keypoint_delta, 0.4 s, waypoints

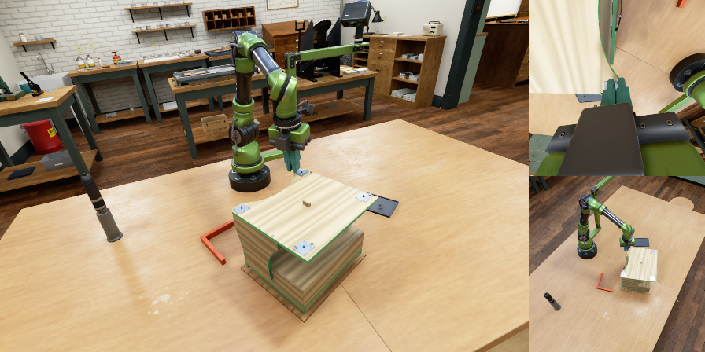R 48 362 667, 8 99 13, -85 0 53, 6. Camera 1350, -4 50 86, 100 9 0

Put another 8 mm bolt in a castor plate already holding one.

R500502500495501503506501497
